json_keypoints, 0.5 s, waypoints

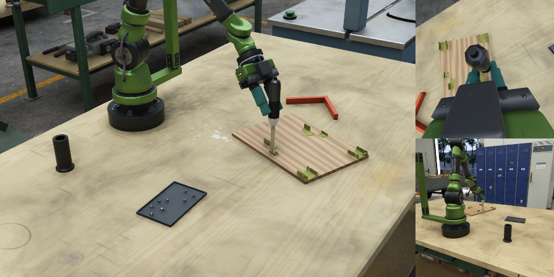R 436 46 895, 61 -23 -76, -34 -94 0, 28. Camera 1064 -1059 1503, -53 70 -48, 80 59 -2
{"arm": {"points": [362.7, 73.6, 985.8, 444.0, 68.9, 894.6, 427.6, 24.1, 894.7]}}

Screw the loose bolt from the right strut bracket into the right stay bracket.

{"arm": {"points": [362.6, 73.7, 982.1, 439.4, 55.9, 891.1, 432.5, 37.1, 891.1]}}
